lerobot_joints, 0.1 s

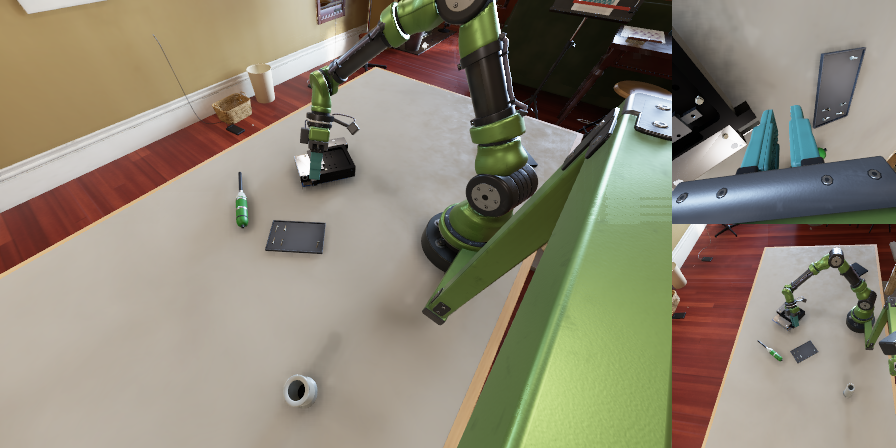R joints 17 35 23 99 -4 70 -70, 400 98 86, -18 43 -88, -66 61 44, 17. Camera 28 444 537, 38 -45 -81, -76 -65 0
{"j1.pos": 17.2, "j2.pos": 34.5, "j3.pos": 23.1, "j4.pos": 98.9, "j5.pos": -3.6, "j6.pos": 70.4, "j7.pos": -69.6, "grip.pos": 18}

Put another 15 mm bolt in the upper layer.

{"j1.pos": 15.4, "j2.pos": 35.8, "j3.pos": 22.0, "j4.pos": 98.3, "j5.pos": -1.1, "j6.pos": 71.9, "j7.pos": -63.0, "grip.pos": 26}
